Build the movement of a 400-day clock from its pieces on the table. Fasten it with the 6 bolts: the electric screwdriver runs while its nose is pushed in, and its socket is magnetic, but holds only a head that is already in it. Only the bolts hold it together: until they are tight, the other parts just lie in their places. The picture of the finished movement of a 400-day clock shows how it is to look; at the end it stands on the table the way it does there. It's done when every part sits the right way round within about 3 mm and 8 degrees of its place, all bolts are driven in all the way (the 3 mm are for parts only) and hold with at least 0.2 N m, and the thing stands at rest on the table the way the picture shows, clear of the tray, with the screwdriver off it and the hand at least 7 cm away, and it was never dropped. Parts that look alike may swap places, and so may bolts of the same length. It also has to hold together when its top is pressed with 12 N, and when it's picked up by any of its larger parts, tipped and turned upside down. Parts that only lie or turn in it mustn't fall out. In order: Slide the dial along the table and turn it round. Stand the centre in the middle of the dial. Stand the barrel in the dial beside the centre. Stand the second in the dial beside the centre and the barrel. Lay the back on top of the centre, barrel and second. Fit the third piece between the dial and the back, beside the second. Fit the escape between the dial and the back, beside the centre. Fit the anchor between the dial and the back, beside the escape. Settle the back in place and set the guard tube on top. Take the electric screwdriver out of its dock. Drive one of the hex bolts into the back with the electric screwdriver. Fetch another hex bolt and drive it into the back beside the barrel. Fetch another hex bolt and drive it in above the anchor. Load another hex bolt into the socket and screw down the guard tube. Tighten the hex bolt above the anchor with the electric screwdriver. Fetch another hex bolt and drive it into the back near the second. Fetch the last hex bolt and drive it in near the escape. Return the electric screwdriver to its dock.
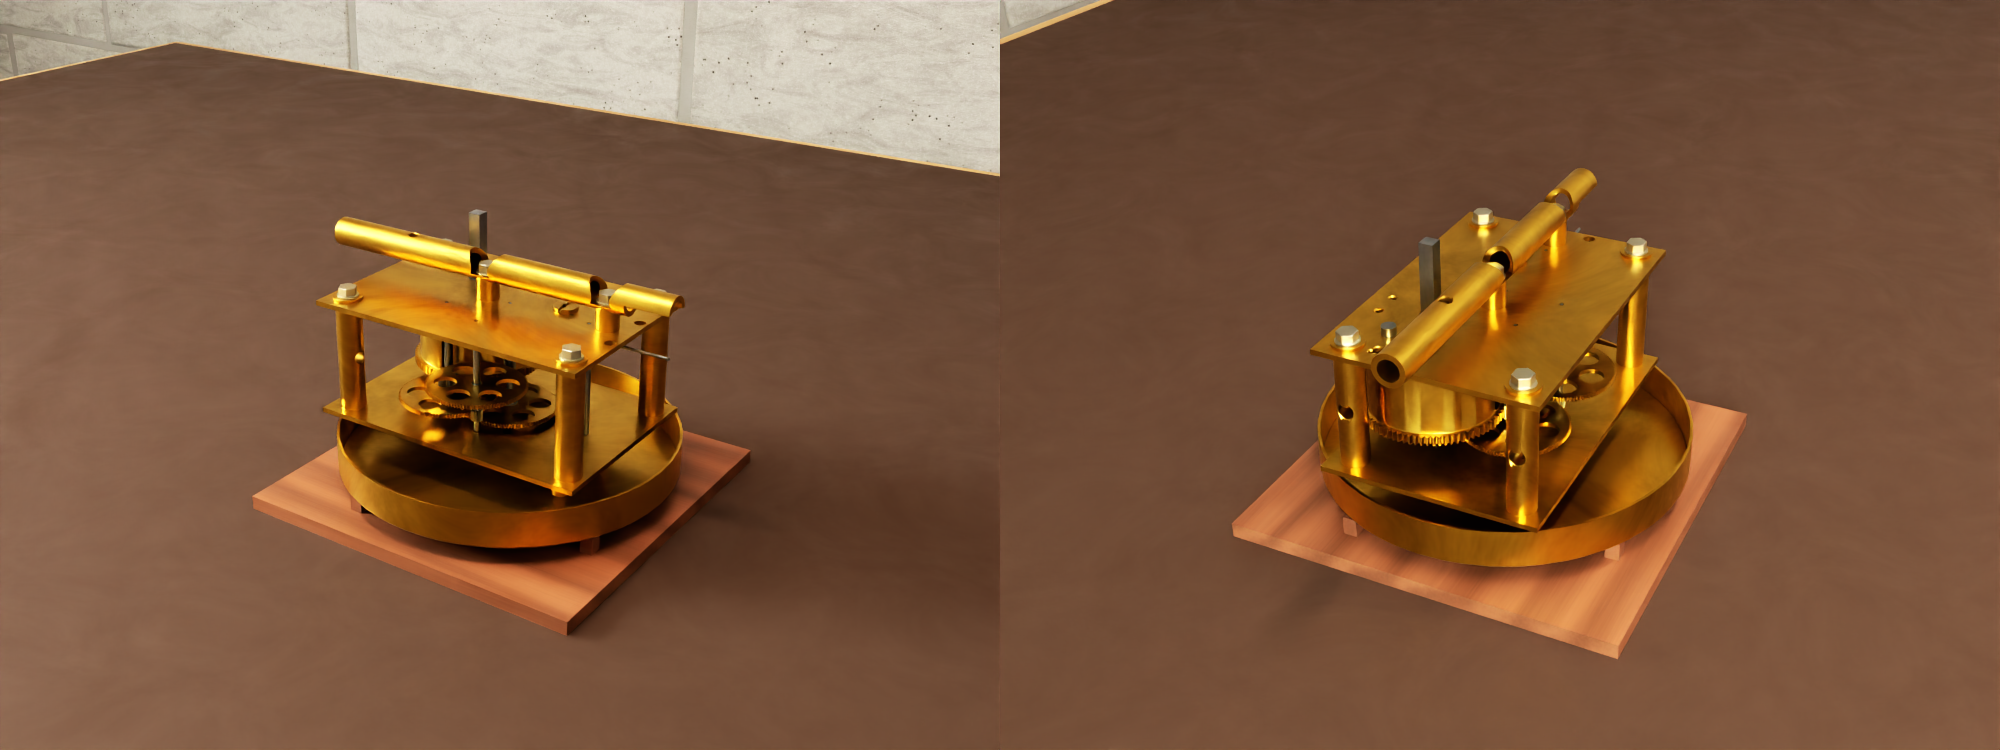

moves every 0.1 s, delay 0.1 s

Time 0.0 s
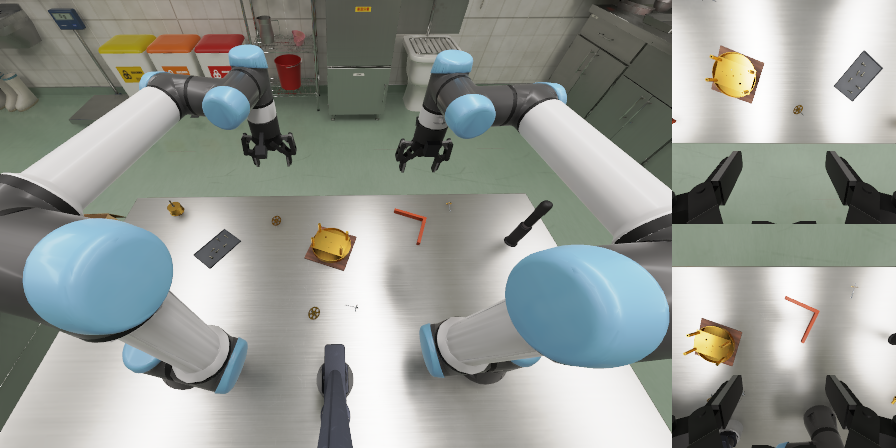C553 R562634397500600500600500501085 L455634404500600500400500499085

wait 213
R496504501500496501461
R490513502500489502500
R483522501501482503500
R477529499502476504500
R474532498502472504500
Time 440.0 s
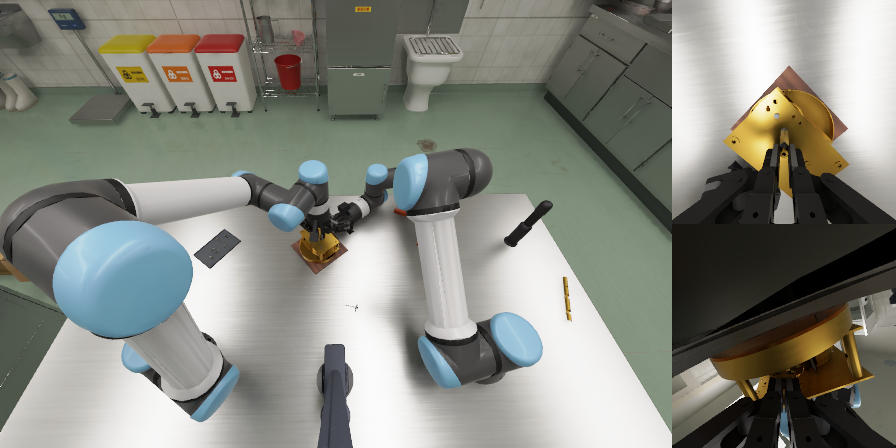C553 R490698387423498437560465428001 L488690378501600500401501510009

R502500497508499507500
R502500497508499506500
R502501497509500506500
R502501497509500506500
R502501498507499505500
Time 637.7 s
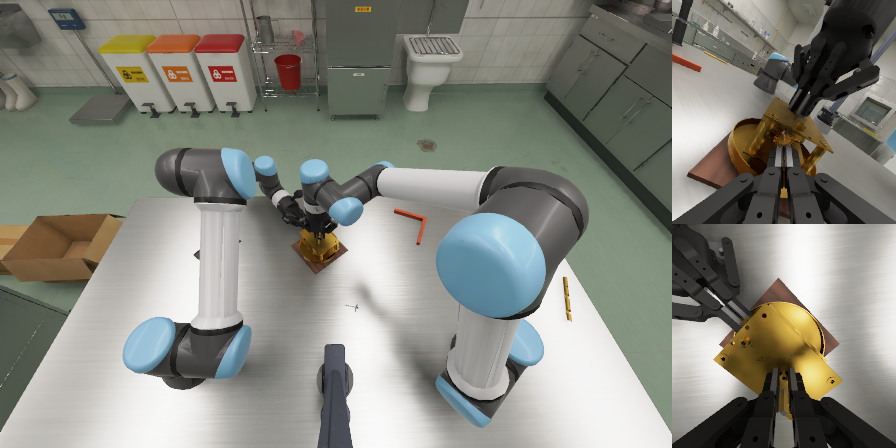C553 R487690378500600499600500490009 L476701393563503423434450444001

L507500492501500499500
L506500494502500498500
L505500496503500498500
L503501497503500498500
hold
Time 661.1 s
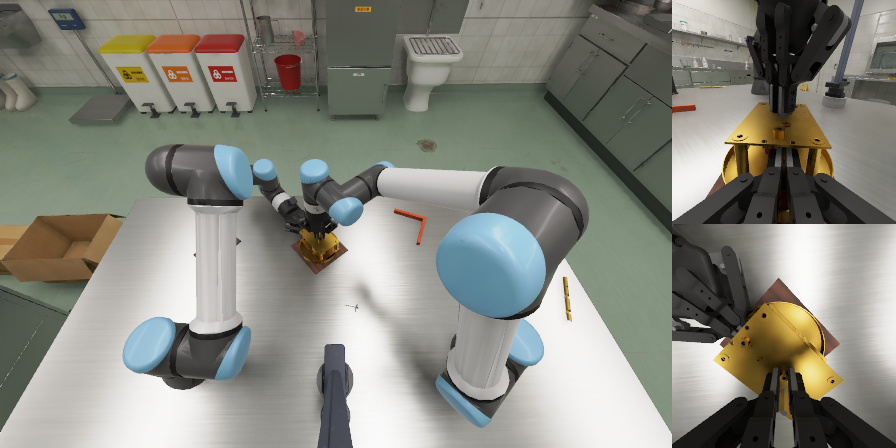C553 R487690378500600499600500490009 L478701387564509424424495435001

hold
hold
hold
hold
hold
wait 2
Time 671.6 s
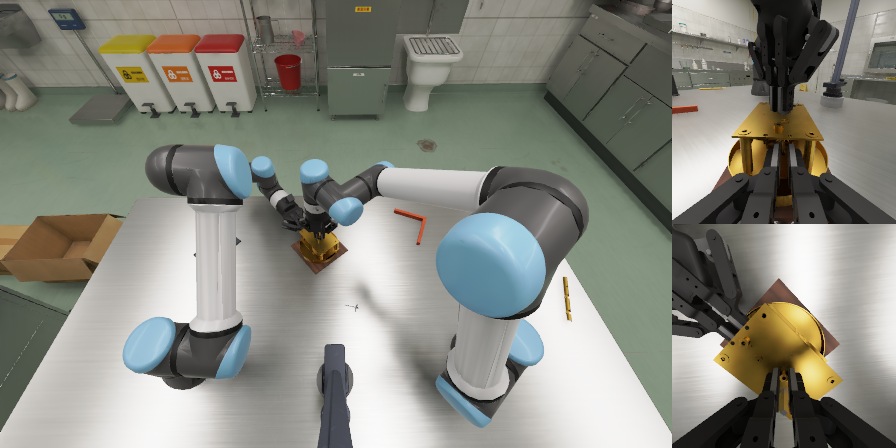C553 R487690378500600499600500490009 L476700390564508423423497436008

hold
L501499499
L501500498
L501500497
L501500497
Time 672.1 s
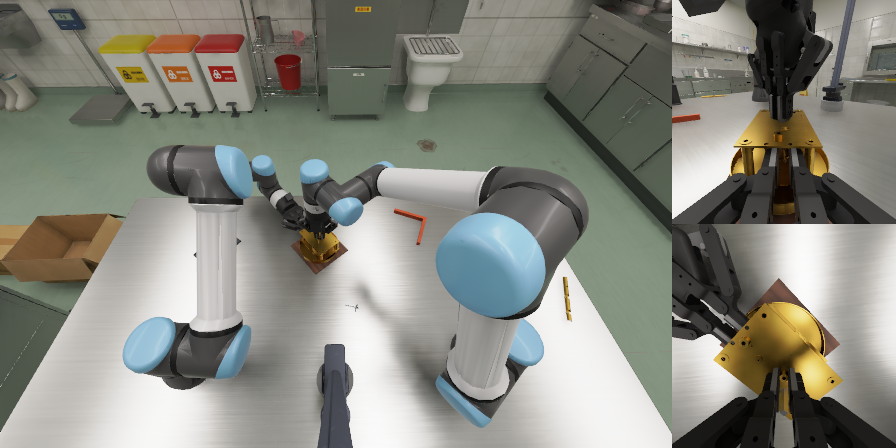C553 R487690378500600499600500490009 L476698390564505423423500436011

L502500497
L502501497
L502501496
hold
hold
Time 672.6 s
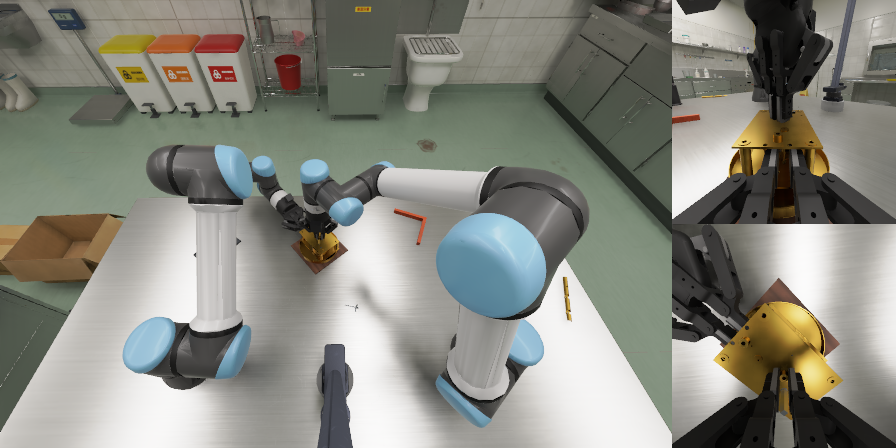C553 R487690378500600499600500491009 L476698389564505423423500436011

hold
hold
hold
hold
hold
hold
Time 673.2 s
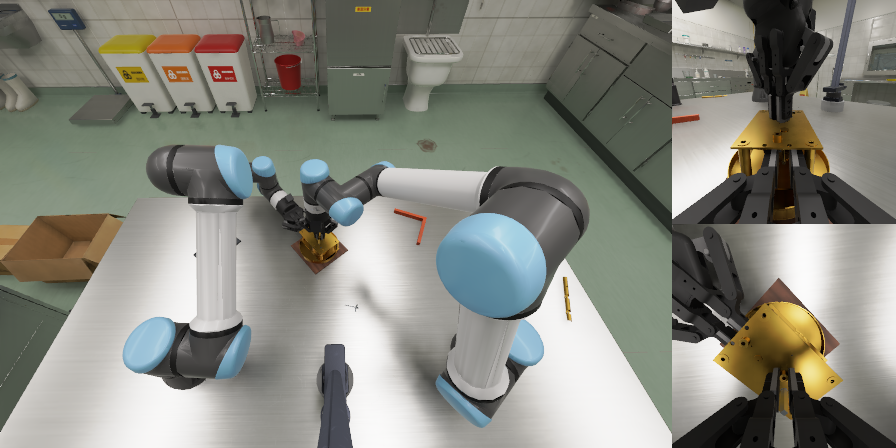C553 R487690378500600499600500491009 L476698389564504423423500436011

hold
hold
hold
hold
hold
hold
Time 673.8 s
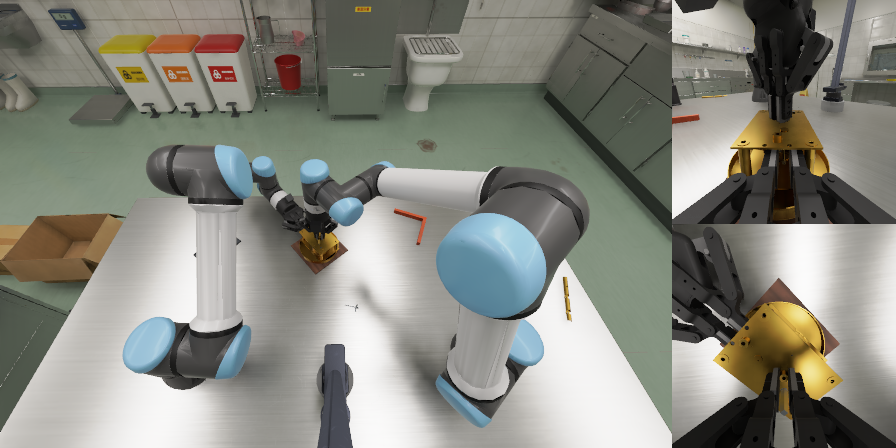C553 R487690378500600499600500491009 L476698388564504423423500436011

hold
hold
hold
hold
hold
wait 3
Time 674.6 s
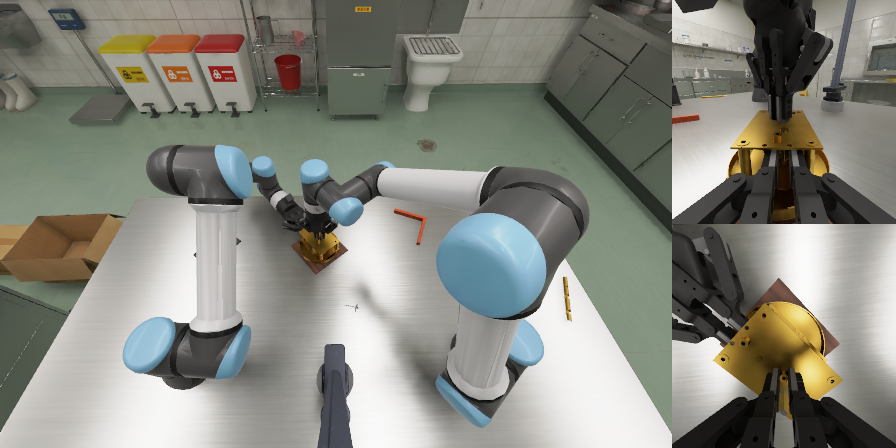C553 R487690378500600499600500491009 L476698388564504423423500436011

hold
hold
hold
hold
hold
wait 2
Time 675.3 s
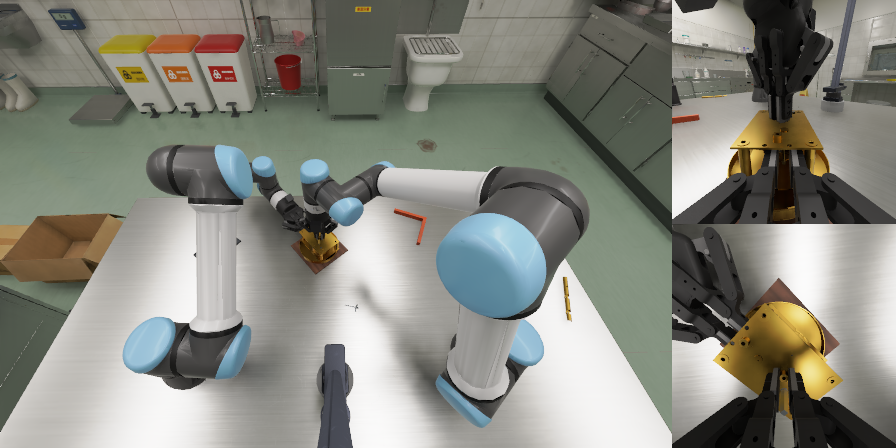C553 R487690378500600499600500491009 L476698388564504423423500436011

hold
hold
hold
hold
hold
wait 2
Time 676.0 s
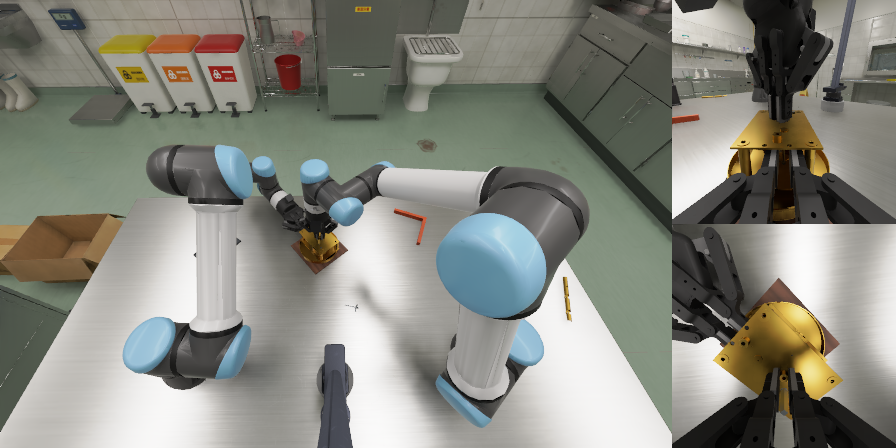C553 R487690378500600499600500491009 L476698388564504423423500436011

hold
hold
hold
hold
hold
hold
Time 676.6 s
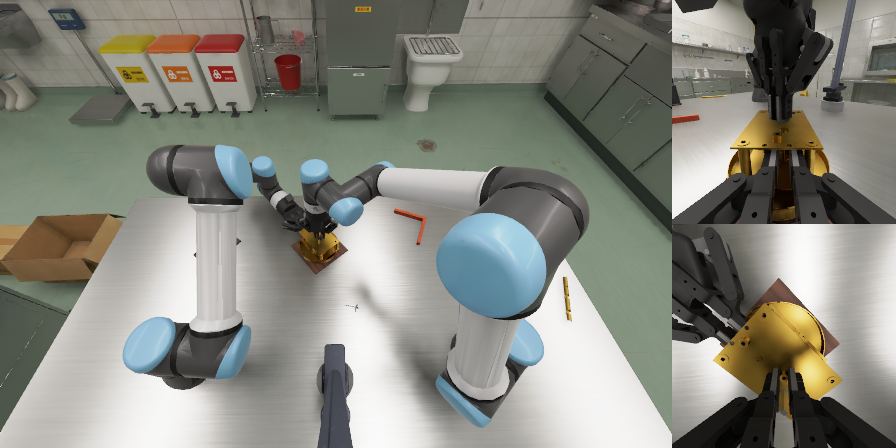C553 R487690378500600499600500491009 L476698388564504423423500436011

hold
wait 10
L501500499
hold
hold
hold
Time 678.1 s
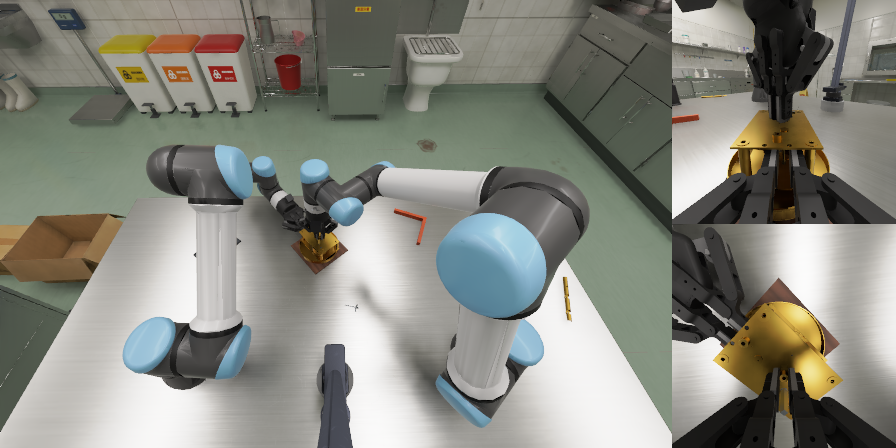C553 R487690378500600499600500491009 L477698388564505423423500436011

hold
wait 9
L501501498500501499500
L502501497
hold
hold
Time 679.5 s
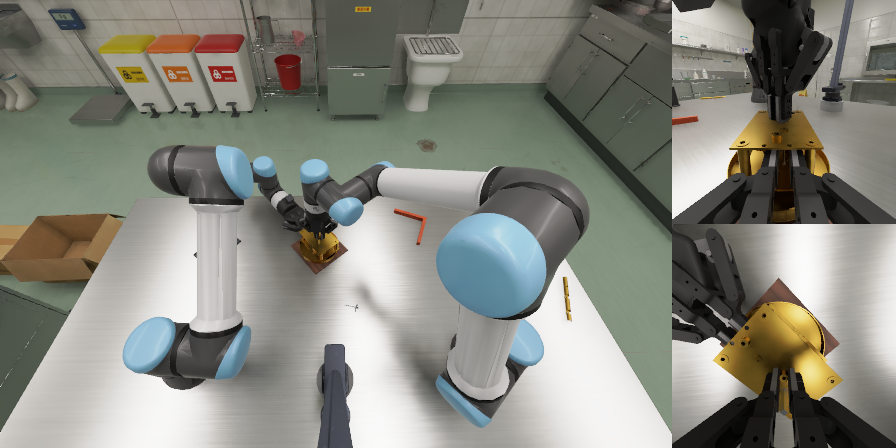C553 R487690378500600499600500491009 L477698388563504423423500436011

L501501498
hold
hold
hold
hold
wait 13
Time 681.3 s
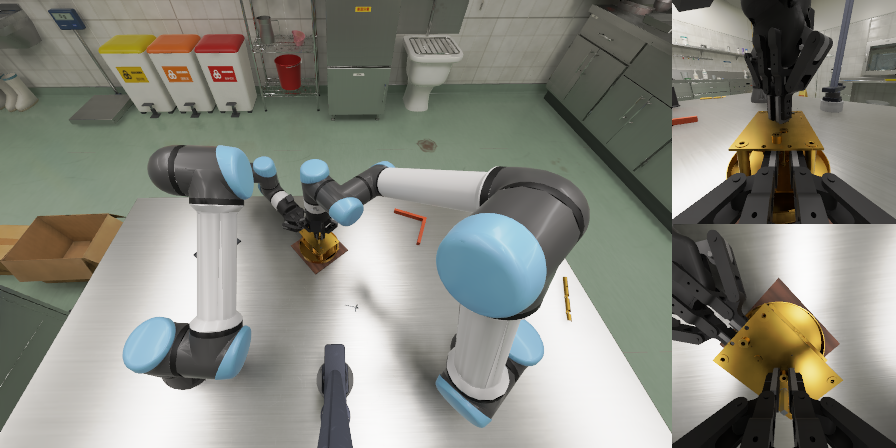C553 R487690378500600499600500491009 L477698388563504423423500436011

hold
hold
hold
hold
hold
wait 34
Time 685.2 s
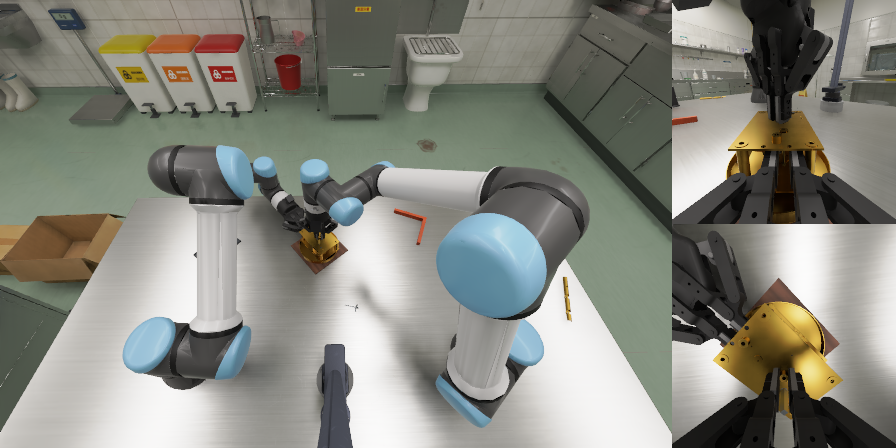C553 R487690378500600499600500490009 L477698388563504423423500437011

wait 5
L501501499
L501501498501500501500
L502502498
hold
hold
hold
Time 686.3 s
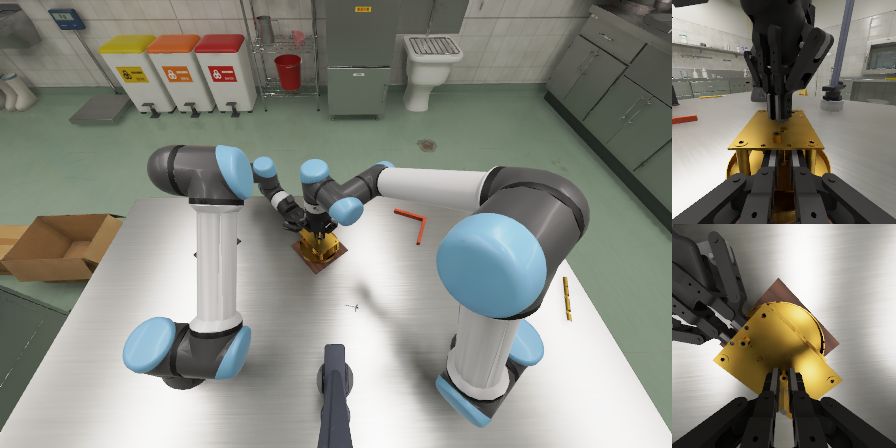C553 R488690378500600499600500490009 L477699388563505423423500437012

hold
hold
L501500499
hold
hold
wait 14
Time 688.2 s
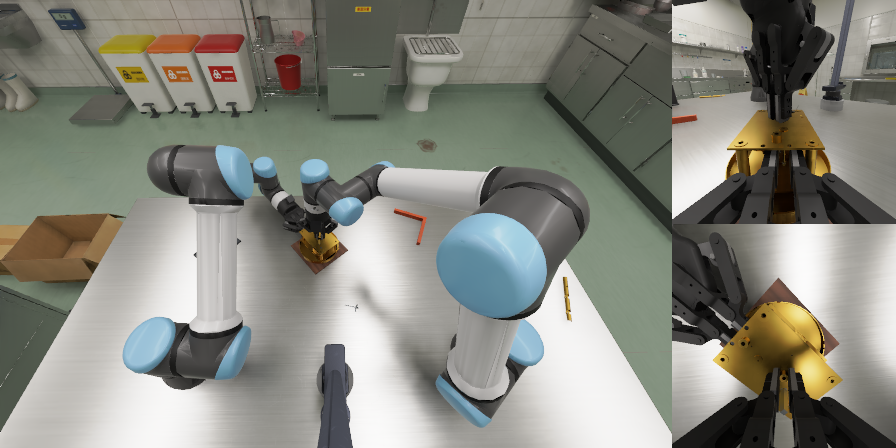C553 R487690378500600499600500490009 L477699388563505423423500437011

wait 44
L501500499
hold
L502499498
hold
L501500499
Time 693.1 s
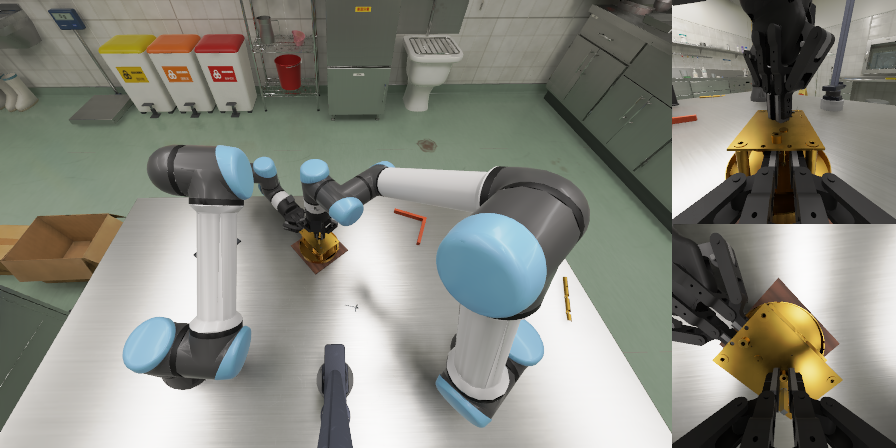C553 R487690378500600499600500490009 L477699387563505423423500437011

hold
hold
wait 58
L500500500
L497500503
R500501500 L493499507
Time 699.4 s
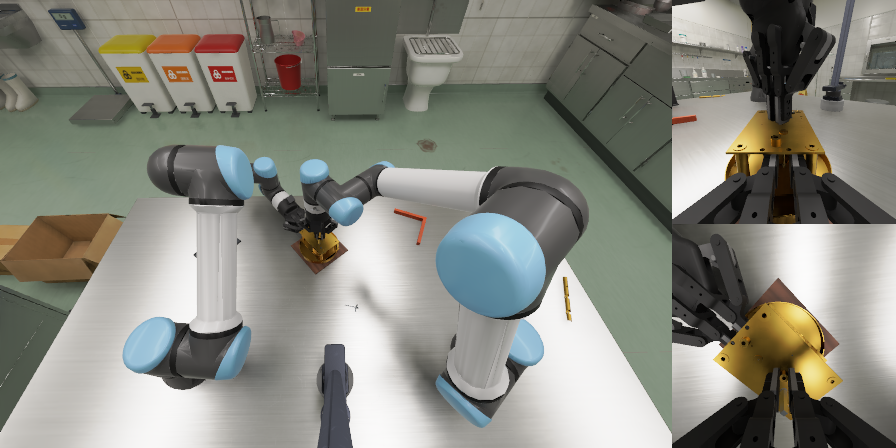C553 R488690378501600499600499490009 L478699387563505423423500437011

L491499511
L490499512
R500500500 L490500512499500500500
L491500511
L495500507
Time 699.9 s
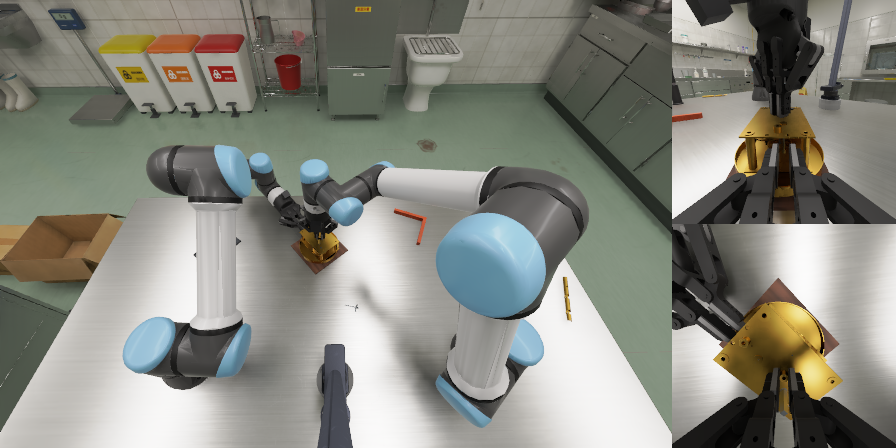C553 R488690378500600499600499490009 L472698393564505423423500436011

hold
L500500500
hold
hold
hold
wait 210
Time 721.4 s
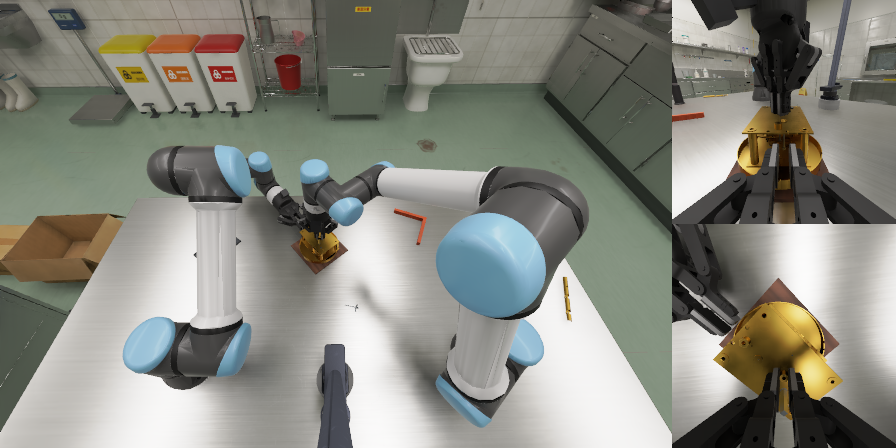C553 R488690378500600499600500490009 L472698394564505423423500436011

hold
hold
hold
hold
hold
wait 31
